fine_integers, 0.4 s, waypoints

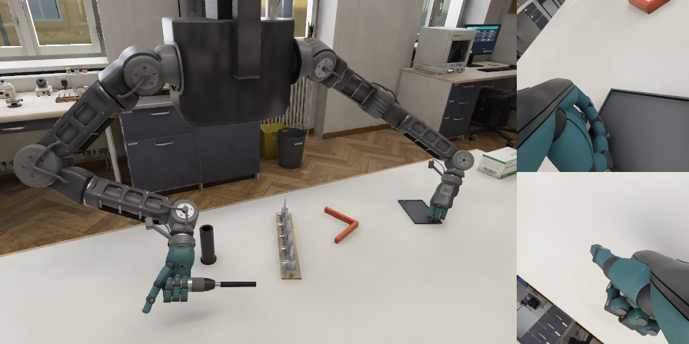R 392 -292 123, 96 -21 17, 13 -22 -97, 0, tips 64 96 80, 22 33 65, 5 30 59, -11 30 63. L 290 634 1, -1 0 -100, -47 88 0, 0, tips 17 -41 105, 20 -54 107, 6 -44 67, -10 -40 59. Base. Camera 903 -335 685, -80 37 -46, 42 91 1
39214,-29228,12258,-11239,11542,-15987,0,6424,9584,7967,2178,3292,6478,500,3006,5897,-1137,3018,6260,28951,63422,56,7522,-30440,31,0,1726,-4105,10474,1997,-5390,10686,645,-4410,6682,-978,-4006,5925,0,0,0

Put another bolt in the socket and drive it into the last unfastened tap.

39226,-29265,12260,-11233,11602,-15933,0,6314,9643,7969,2152,3595,6179,470,3457,5706,-1189,3379,5718,29129,63571,2459,7508,-30441,-23,0,1842,-4270,10450,1948,-5183,10573,648,-4409,6465,-978,-4155,5784,-11,-4,1
